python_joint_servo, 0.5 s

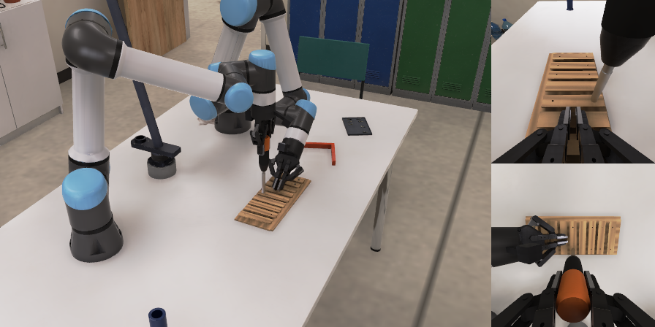R joints 39 9 103 112 90 40, 392 14 196, 1 0 -100, -2 -100 0, 33. L joints 7 23 138 168 40 99, 428 55 40, -1 -77 -64, -100 2 0, 8. Camera 1015 -1300 1013, -40 76 -52, 89 45 -2
right.servo_j([0.673, 0.157, 1.796, 1.952, 1.579, 0.691])
right.gripper.move(0.033)
left.servo_j([0.120, 0.403, 2.415, 2.940, 0.703, 1.728])
left.gripper.move(0.008)

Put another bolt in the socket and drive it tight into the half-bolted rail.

right.servo_j([0.672, 0.145, 1.810, 1.964, 1.580, 0.688])
right.gripper.move(0.015)
left.servo_j([0.126, 0.418, 2.413, 2.955, 0.712, 1.736])
left.gripper.move(0.009)
